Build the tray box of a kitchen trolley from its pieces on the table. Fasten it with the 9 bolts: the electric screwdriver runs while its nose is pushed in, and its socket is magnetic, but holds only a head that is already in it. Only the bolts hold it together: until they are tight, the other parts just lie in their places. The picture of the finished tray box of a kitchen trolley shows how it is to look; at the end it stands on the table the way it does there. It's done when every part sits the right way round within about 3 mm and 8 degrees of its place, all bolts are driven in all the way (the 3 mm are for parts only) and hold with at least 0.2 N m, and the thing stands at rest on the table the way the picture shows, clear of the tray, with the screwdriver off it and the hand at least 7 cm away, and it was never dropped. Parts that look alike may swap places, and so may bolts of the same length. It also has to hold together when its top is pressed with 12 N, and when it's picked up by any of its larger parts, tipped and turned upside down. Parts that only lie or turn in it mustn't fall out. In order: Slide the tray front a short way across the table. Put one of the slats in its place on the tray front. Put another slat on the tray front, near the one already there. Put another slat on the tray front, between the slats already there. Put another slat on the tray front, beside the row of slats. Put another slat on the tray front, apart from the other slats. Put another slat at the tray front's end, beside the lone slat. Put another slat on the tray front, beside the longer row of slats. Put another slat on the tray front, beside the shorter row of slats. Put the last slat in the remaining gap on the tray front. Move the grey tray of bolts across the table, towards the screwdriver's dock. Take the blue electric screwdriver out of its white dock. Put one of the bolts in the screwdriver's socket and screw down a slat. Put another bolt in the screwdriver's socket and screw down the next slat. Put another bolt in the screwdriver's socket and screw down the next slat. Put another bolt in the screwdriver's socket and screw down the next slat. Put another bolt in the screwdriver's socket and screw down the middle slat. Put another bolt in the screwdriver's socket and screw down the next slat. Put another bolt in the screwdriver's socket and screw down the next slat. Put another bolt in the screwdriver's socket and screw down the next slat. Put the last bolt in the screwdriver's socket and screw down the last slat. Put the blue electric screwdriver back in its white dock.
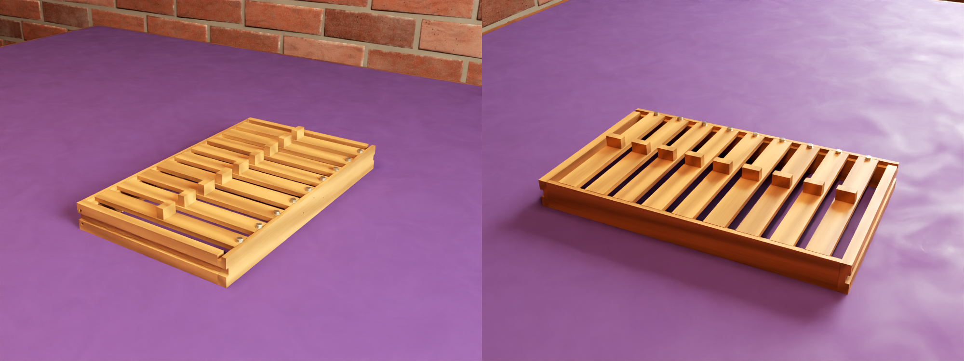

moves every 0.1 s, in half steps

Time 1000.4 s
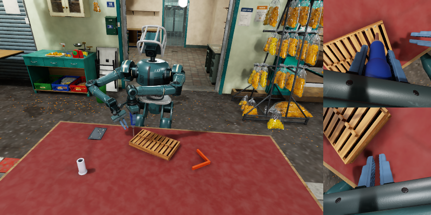C528 R437698542550584478419536454010e362649608 L458672518503600500461501592036e525623547

R407506533551540513500 L460496555502566501500
R408506532549542517500 L460498555502566501500
R405504532548542518500 L461500553500566500500
R404502531546542522500 L463504550500562500500
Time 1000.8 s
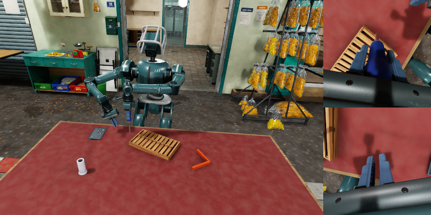C528 R418697548536593497407535495010e358643612 L449672528502600499509501600036e520623547

R404502531542544524500 L464508546500556500500
R408506532540544527500 L470510537500544500500
R415516532537542528500 L480508525500530500500
R429526529531536526500 L490504515502518501500
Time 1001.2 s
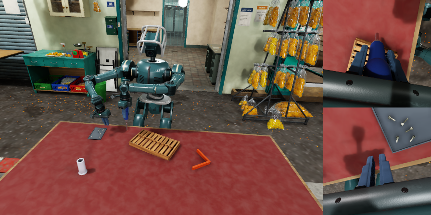C528 R400700553520597516406514532010e357640613 L444674534502600498538501593036e516624549

R445534521523528520500e503496492 L497502505
R460538512514518515500
R481536504508510510500
R493532503504504505500
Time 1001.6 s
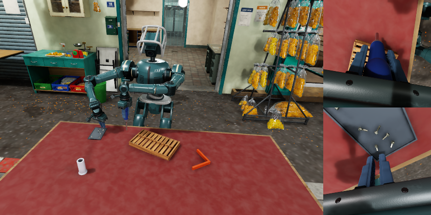C528 R393707555513596523410501544010e358641612 L443674535502600499539500592036e515625549

R497522501
R497512501
hold
hold
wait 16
